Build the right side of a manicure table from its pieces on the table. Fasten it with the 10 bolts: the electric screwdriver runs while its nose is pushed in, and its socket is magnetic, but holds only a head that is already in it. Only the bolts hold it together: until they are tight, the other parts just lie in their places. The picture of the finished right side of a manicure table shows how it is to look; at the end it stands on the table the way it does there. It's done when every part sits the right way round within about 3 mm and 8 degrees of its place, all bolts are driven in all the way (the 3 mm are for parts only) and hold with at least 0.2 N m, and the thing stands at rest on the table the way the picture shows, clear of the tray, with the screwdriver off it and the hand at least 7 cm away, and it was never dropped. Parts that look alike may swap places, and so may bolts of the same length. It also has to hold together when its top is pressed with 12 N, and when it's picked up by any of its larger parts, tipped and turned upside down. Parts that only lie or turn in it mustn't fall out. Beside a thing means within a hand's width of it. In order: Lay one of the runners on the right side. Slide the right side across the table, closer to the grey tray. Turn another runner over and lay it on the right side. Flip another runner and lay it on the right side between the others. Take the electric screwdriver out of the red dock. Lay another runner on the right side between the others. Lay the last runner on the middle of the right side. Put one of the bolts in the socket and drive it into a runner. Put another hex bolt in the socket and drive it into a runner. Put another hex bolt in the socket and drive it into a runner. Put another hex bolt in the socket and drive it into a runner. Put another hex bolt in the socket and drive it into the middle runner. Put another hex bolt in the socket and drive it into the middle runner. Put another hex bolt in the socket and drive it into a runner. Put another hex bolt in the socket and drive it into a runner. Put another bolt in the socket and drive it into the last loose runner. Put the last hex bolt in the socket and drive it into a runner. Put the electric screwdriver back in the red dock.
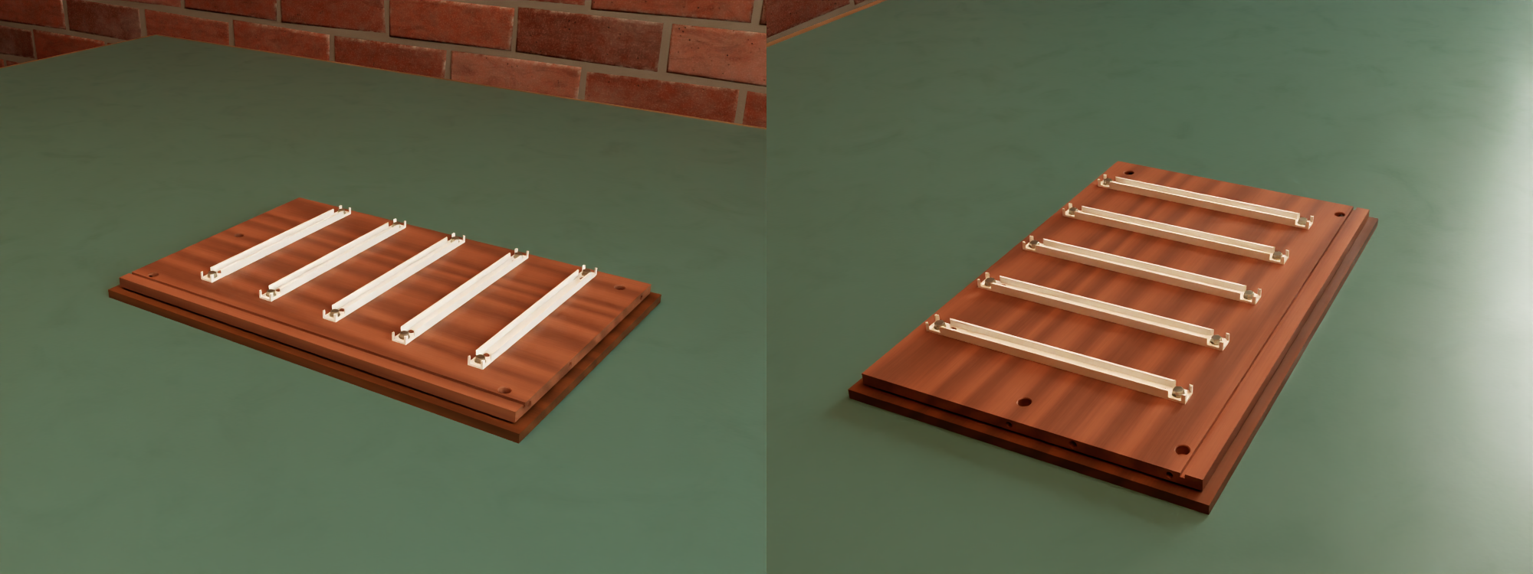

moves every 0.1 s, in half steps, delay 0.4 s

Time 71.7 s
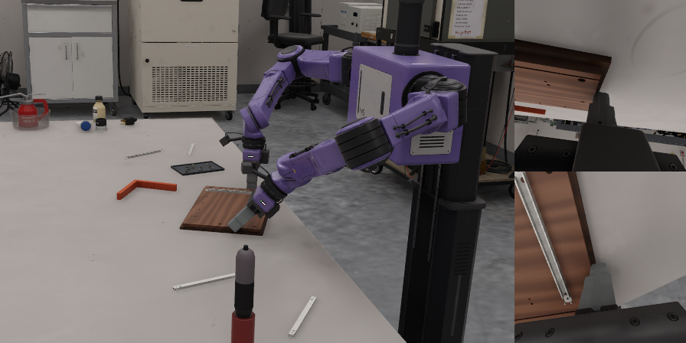C517 R500664738500600501512499599000e531580810 L487663657433574507488499401000e552586582

R495450470483530493514 L516454451483518493514
R489462445473550487507 L527470427473530487507
R487472424467566481509 L538486406465542482500
R486474408461578475500 L546498387459552477495
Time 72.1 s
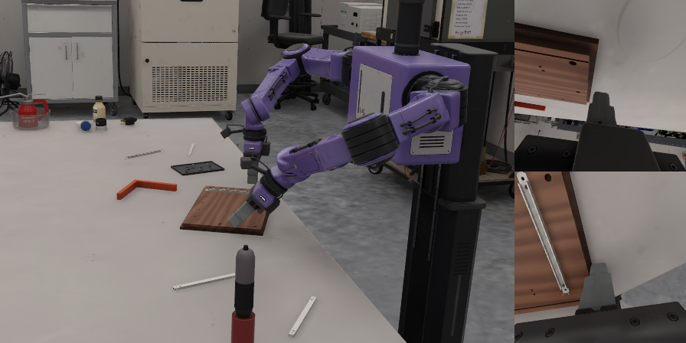C517 R500657740500600498515502599000e535578813 L488656653434575508486499401000e556581578

R488474401459582469500 L550502379457560476509
R489472397459584463500 L553502374459564475500
R489472397459582456505e473510481 L552500373461566475504e589462464
R489470397461580449500 L554500370463566474500
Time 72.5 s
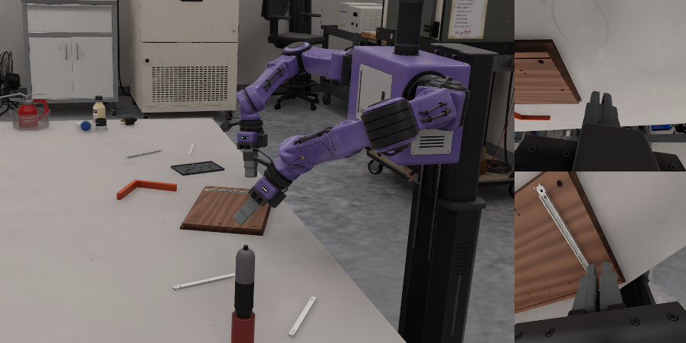C517 R498652729506598480548515587008e533576812 L493653638442582507465483408004e565571570

R487470399462576445503 L556500369464568473503
R487468399463572440500 L558500369468570472500
R486468402463570436503 L558500369472570471504
R486468402466566431500 L556500369474572470500
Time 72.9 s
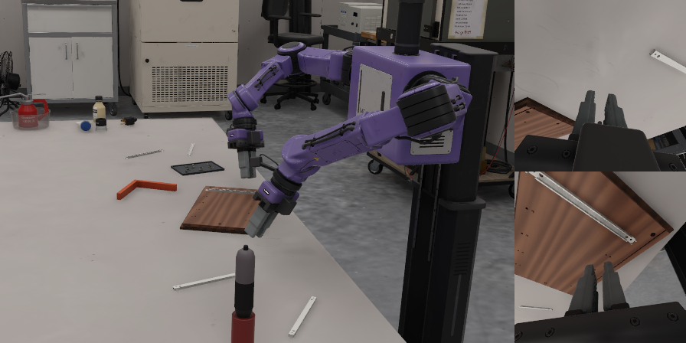C517 R497647712512588454585514550013e528577808 L502652617457590506431471433017e581564564

R487468404466560425503 L553500368478572469504
R487468404467556420500e468534464 L552498371480574471500e544510495
R487468406468550418503 L552498373484572469503
R487466406469546415500 L552502379487568473500
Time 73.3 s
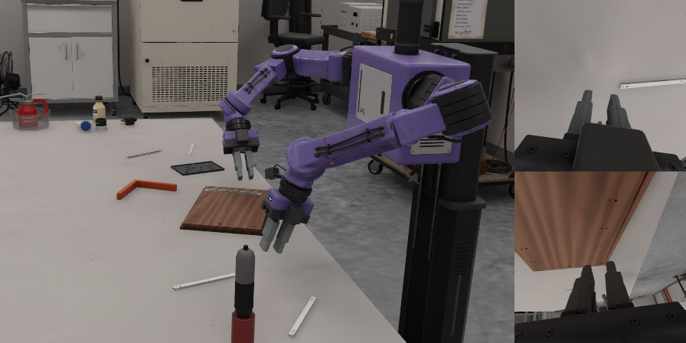C517 R495642695518571431598486511019e523579804 L512652595473596504407475471024e595563561

R487466404470540411503 L550508390490558476500
R485468404471534408500 L542520407494542481500
R485468406471528406500 L532526429496526487500
R485468411471520408500e482570436 L521526452
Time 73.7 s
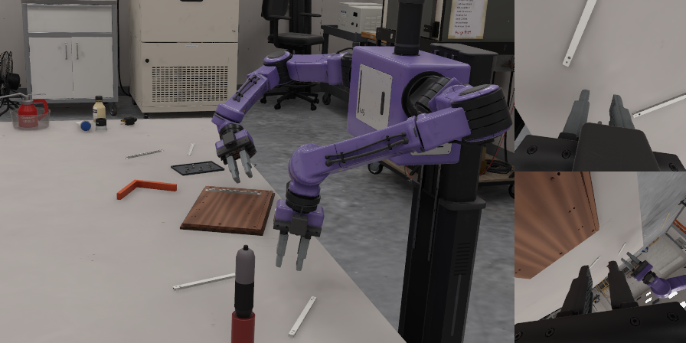C517 R493636679522547415581442489025e517585797 L521652574490599502401490514031e602564560

R487470418473514414504 L512518471497506497504
R489474432478510429500 L506510486
R493482452483506447500 L505504494499500498497
R495490472490504469500
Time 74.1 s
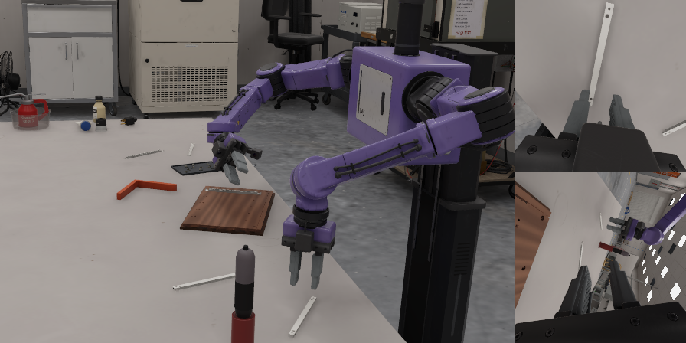C517 R490631663525520405537408490028e513594787 L527656561499600501406499533031e604565560

R498496486495502485500
hold
hold
hold
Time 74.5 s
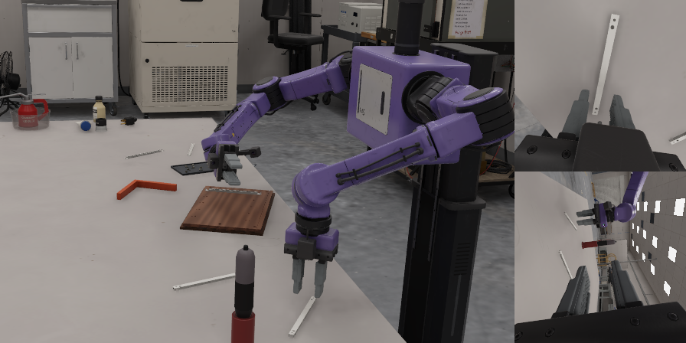C517 R489627654525502403503400499032e511601778 L527657559500600500406500534032e603565560

hold
hold
hold
hold
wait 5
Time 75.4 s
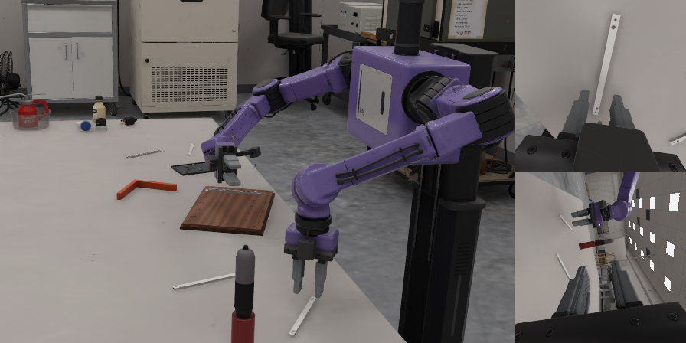C517 R489627653524501403501400499032e511602778 L527657560500600500406500533032e603565560

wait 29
L500502500500500500503
L499508498
L499518498500500500491
L499530498
L499538498
L499540498
L500536500
L500526500
